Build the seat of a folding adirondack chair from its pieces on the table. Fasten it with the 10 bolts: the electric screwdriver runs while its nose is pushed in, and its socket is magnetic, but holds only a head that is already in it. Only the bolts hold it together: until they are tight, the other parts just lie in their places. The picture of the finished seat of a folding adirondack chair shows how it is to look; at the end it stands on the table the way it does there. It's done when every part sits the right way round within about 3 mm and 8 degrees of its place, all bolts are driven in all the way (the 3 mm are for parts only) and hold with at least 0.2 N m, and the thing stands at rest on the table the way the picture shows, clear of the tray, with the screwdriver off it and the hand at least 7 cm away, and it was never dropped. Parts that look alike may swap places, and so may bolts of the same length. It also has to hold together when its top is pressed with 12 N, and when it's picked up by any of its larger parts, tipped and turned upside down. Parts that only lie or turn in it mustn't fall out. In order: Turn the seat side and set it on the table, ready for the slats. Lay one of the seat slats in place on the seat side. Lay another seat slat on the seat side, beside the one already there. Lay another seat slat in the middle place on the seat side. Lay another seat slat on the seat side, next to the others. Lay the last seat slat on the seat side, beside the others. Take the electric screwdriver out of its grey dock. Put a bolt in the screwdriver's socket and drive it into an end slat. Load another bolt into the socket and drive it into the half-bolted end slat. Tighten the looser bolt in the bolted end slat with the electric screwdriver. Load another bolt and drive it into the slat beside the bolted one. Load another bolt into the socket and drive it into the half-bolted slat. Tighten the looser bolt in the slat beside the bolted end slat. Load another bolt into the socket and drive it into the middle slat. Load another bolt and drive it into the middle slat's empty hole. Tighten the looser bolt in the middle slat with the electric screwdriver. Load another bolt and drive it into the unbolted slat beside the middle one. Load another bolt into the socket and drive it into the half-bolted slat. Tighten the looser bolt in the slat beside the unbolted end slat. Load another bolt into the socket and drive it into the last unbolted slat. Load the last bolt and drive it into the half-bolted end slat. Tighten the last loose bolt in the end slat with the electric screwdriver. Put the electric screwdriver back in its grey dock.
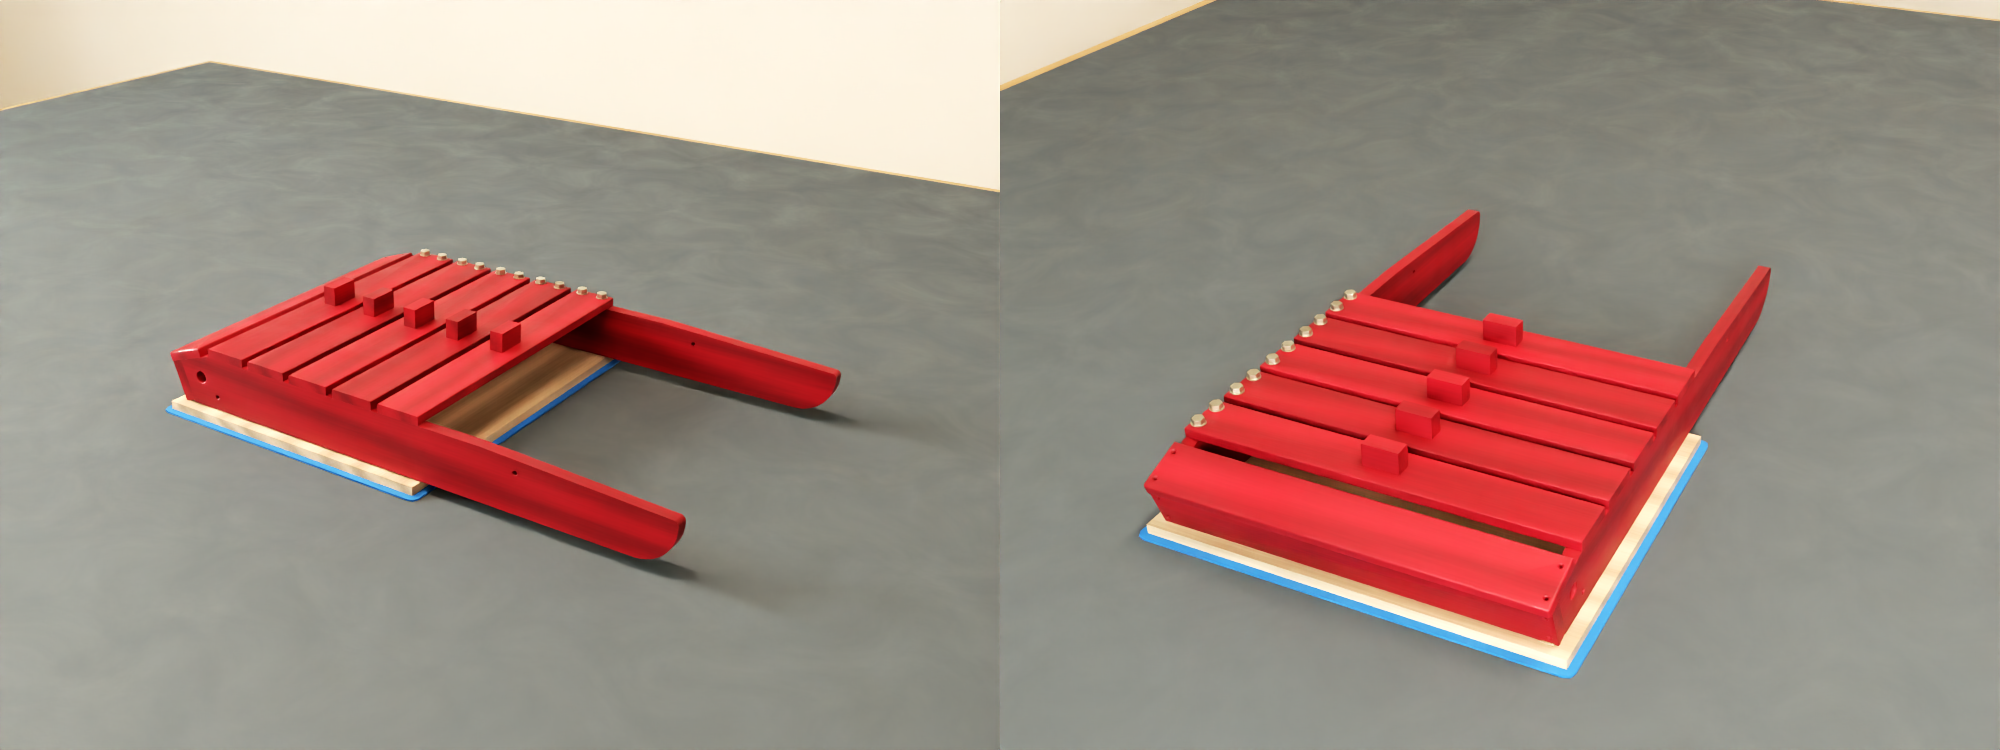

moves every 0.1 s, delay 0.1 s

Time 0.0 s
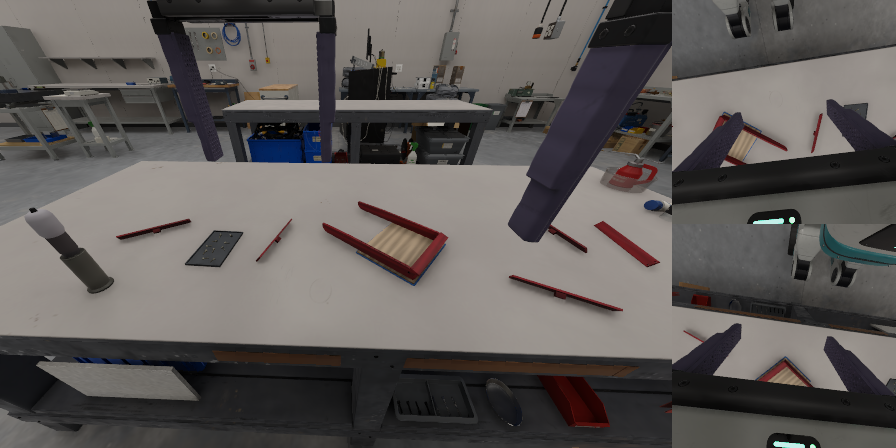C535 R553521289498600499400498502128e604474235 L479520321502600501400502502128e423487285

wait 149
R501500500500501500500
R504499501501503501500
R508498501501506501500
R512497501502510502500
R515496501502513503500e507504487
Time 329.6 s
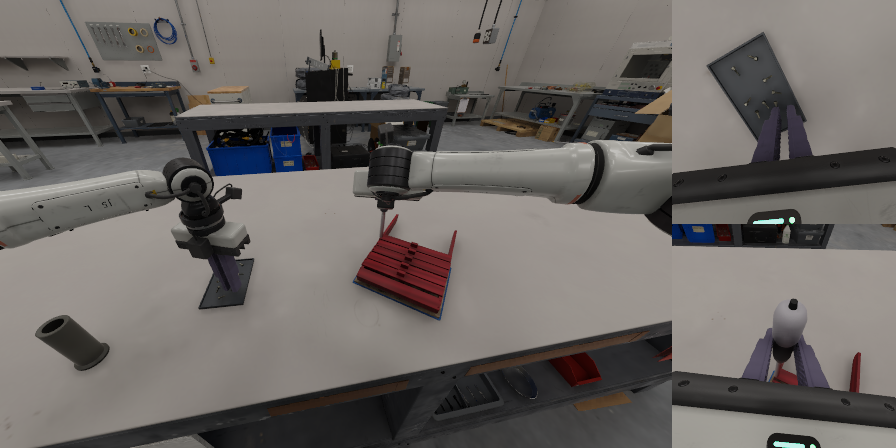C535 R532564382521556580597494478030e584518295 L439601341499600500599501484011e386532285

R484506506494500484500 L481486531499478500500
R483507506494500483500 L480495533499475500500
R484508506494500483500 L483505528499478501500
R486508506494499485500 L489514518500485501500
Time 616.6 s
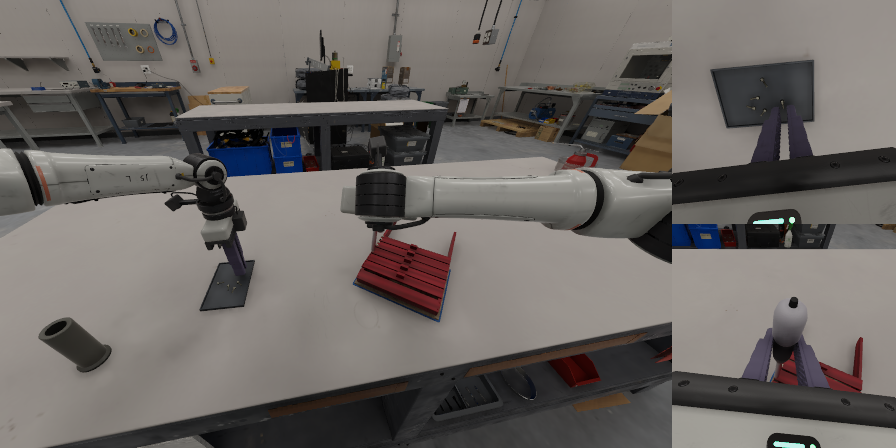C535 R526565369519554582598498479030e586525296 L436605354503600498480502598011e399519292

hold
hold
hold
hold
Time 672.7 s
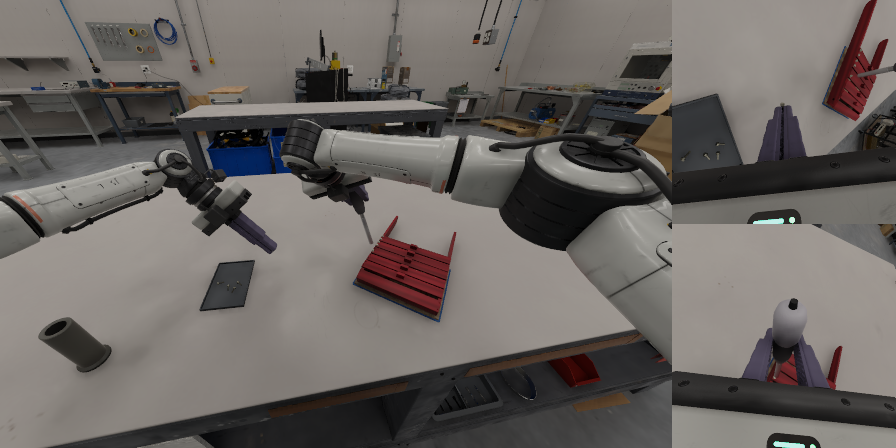C535 R514562378540565565591460484030e553520300 L460591361564577498577437507002e392537290

R482470491510500511500 L516499503523522486500
R475474487511500512500 L516499503524521486500
R472478485510500513500 L516498503525519486500
R472485485509500512500 L516498503526518486500
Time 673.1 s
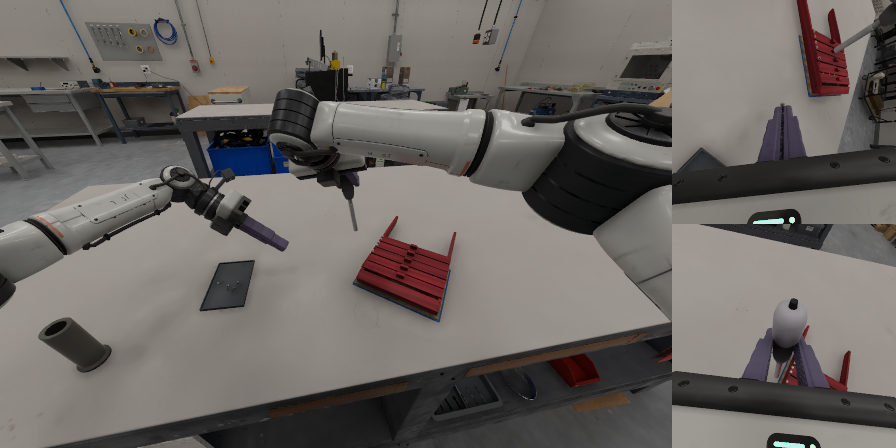C535 R506550374529561574595478480030e556515299 L468590363578563499557429459002e394546290

R474491486508500511500 L516498503527517487500
R479499489506500508500 L516499503528515487500
R486504492503500505500 L517498503528514486500
R493507496 L517498503529512486500
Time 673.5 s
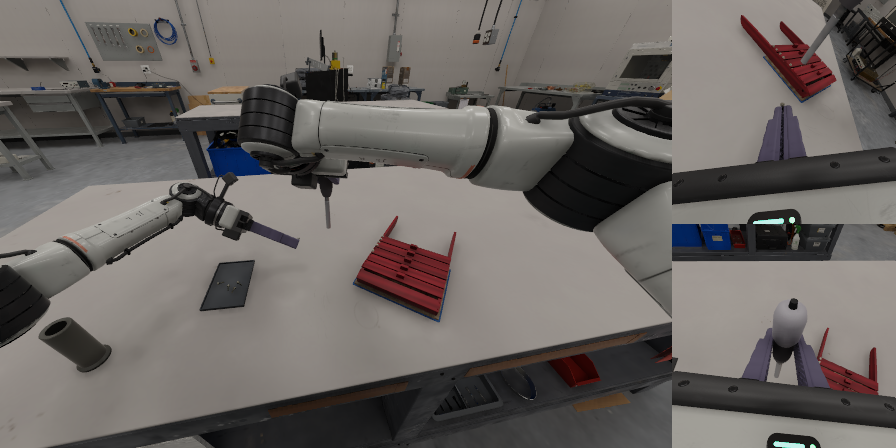C535 R495546368520555581598496479030e555514298 L475588364589546500528445421002e397555291

R498507499 L518497503529511486500
R499505499 L519497502527509488500
R500503499 L521498501524507489500
R500501499501500500500 L520498501517504492500e511509503
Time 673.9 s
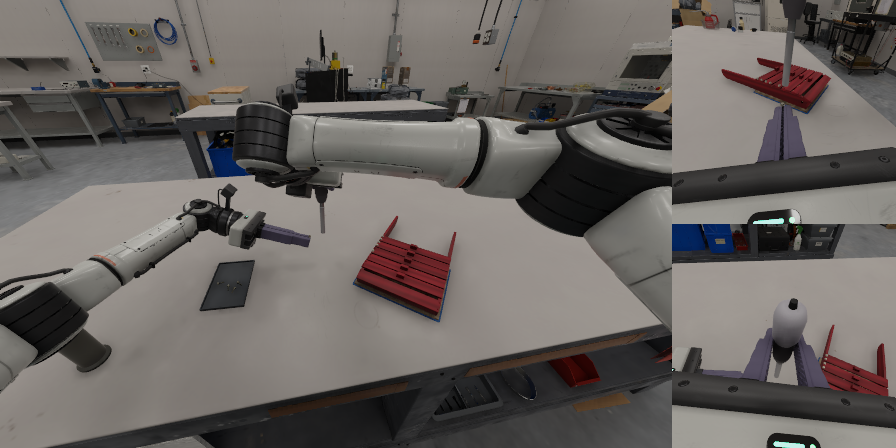C535 R493549366519555581598498479030e554516299 L483587364596527499505481402002e404563292

Re501497498 L517499500510502496500
R500498500 L511499499505501498500
L506500499
R500499500 L503500500500500500500
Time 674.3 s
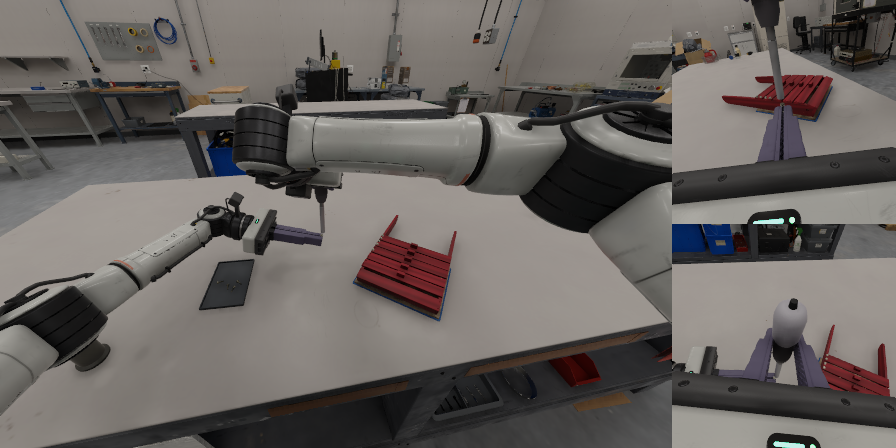C535 R493549366519555582598499479030e554515298 L490586364598520500500499400002e407566293

hold
hold
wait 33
R500500500
R500503499
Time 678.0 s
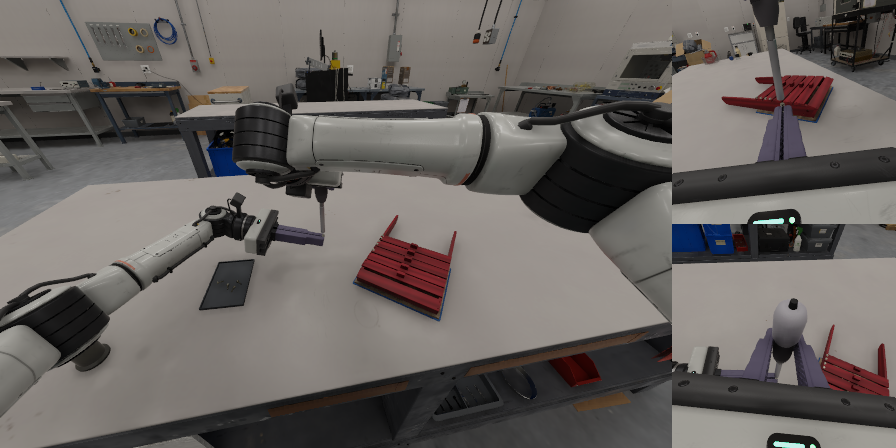C535 R493549366519555582598499479030e554515298 L491586364598520500500499400002e408566293

R501505498
R501505499
R500504500
hold
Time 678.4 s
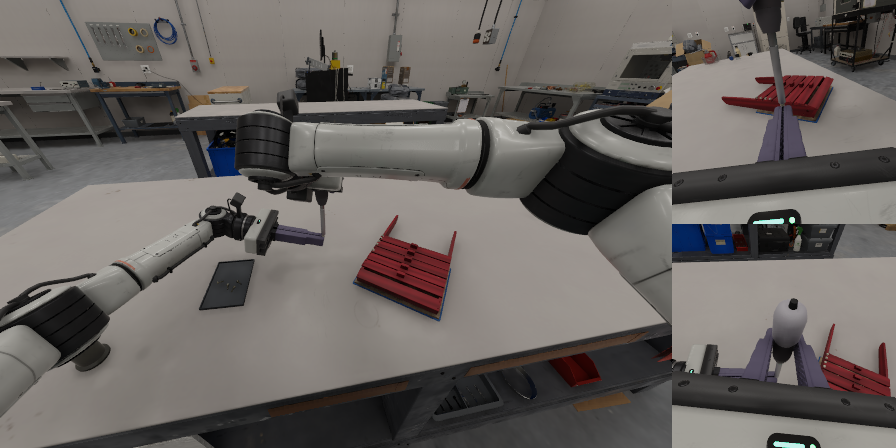C535 R493551366519554582598498479030e555515299 L491586364598520500500499400002e407566293

hold
R500500499
hold
R500500499
R501500499
R501500500
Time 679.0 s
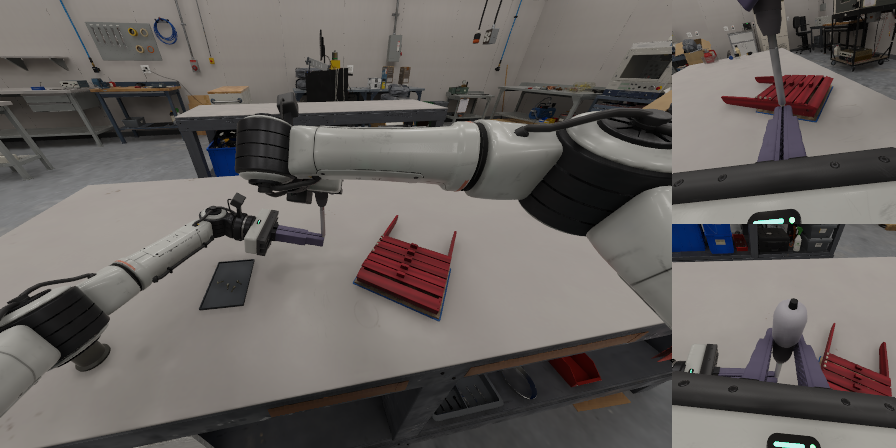C535 R493551366519554582598499479030e554516299 L491586364598520499500499400002e407566293

R501500501
R500500501
hold
R499500500
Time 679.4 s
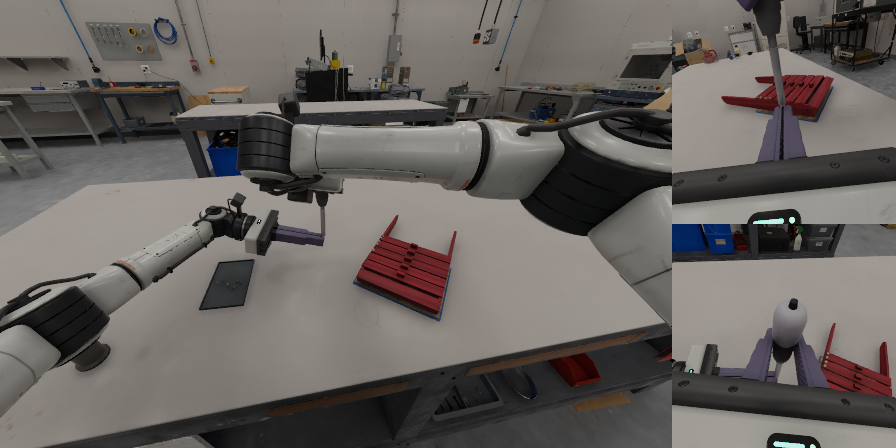C535 R494551366518555582598499479030e555516299 L491586364598520500500499400002e408566293

R498500499
R499500498
R500500498
R501501498
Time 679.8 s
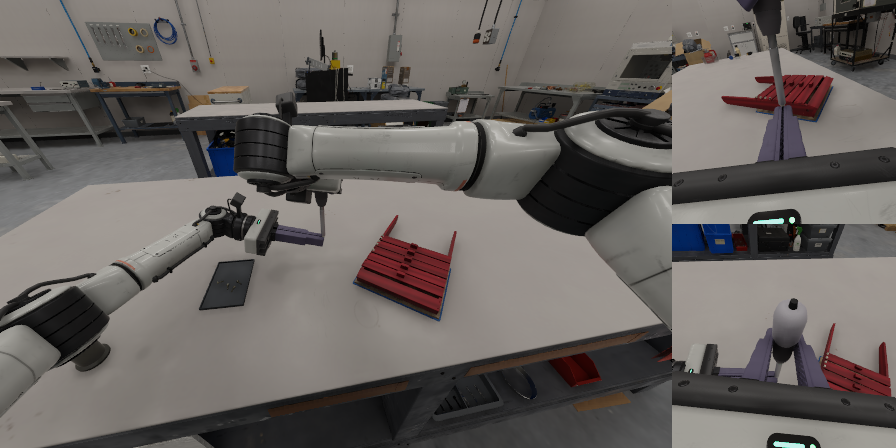C535 R493551366519554582598498479030e554516299 L491586364598520499500499400002e408566293

R502501499
R502501500
R501500502
R500500502
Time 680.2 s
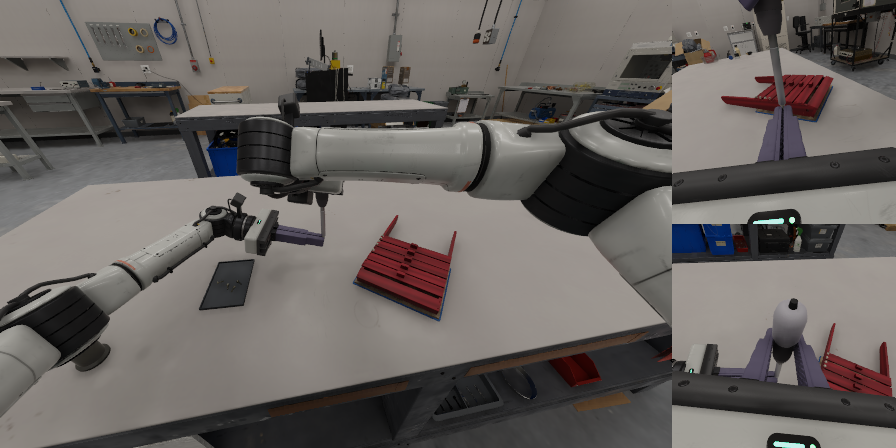C535 R494551366518554582598499479030e555516299 L491586364598520499500499400002e408566293

R499500502
hold
hold
hold
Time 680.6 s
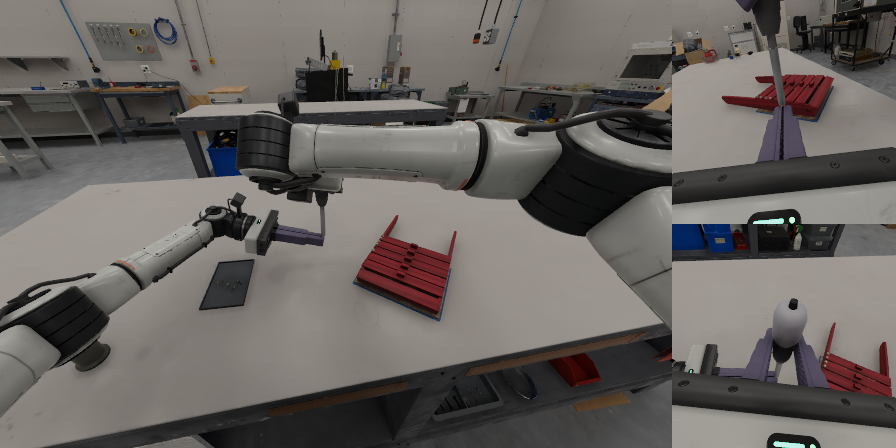C535 R493551367519555581598498479030e554516299 L491586364598520500500499400002e407566293

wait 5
R500502500
R499503499
R499505498
R499506499
R499505499
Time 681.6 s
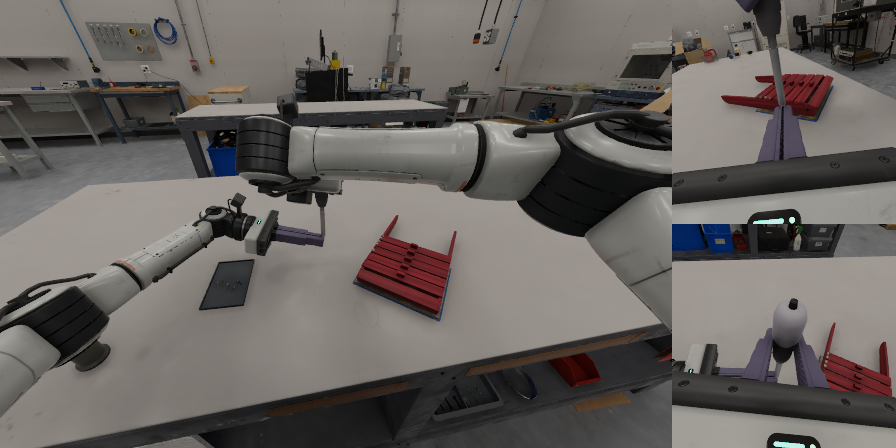C535 R493552366519554582598498479030e554516299 L491586364598520500500499400002e407566293

R499504500
hold
hold
R500501500
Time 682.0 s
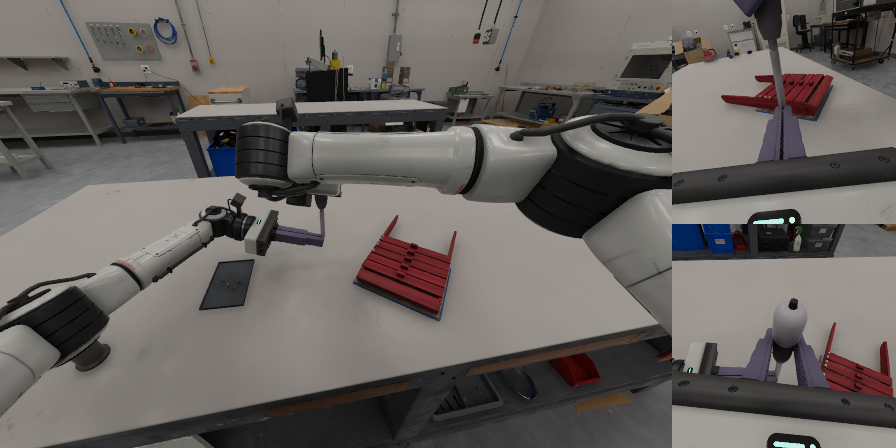C535 R493553366519554582598498479030e554516299 L491586364598521499500499400002e407566293

R500500500
R500499500
R500499500
R500499500
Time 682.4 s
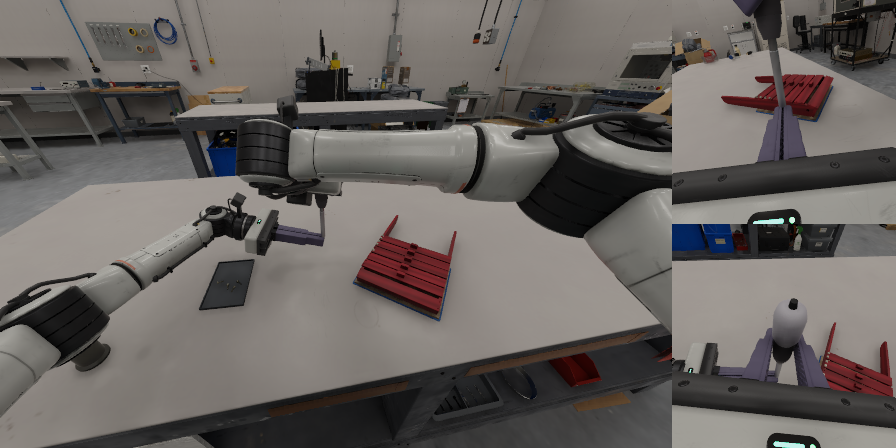C535 R493552366519555582598498479030e554516299 L491586364598520499500499400002e408566293

hold
hold
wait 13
L500499500500500500515
hold
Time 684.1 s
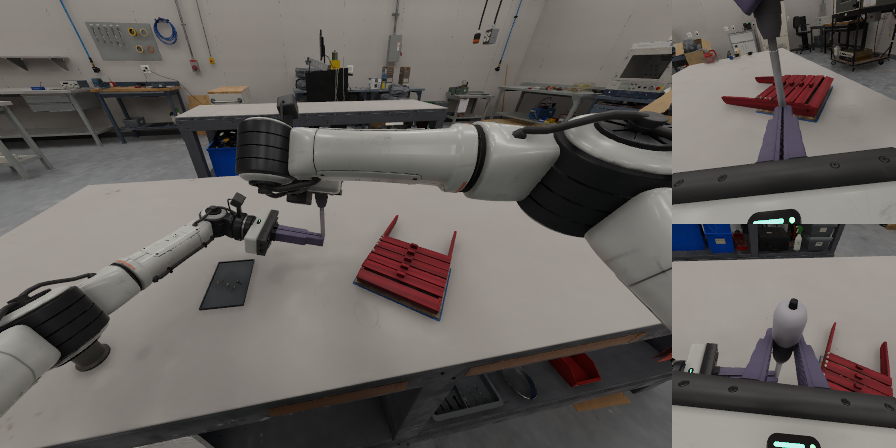C535 R493552366519555582598499479030e554516299 L491586364598520500500499400002e407566293

hold
hold
hold
hold
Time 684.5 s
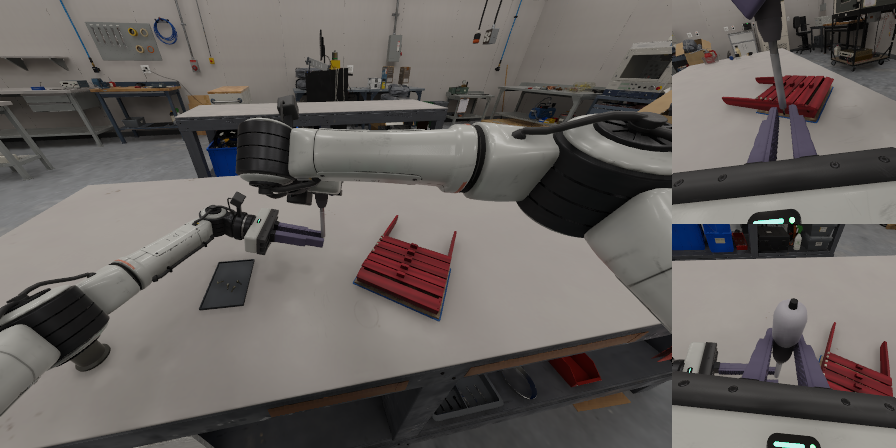C535 R493552366519555582598498479030e554516299 L491585364598520500500499400017e407565293

R500498500
R500495500
R502491500499498500500
R505488500498495500500
R510489501496489499500 L499500500
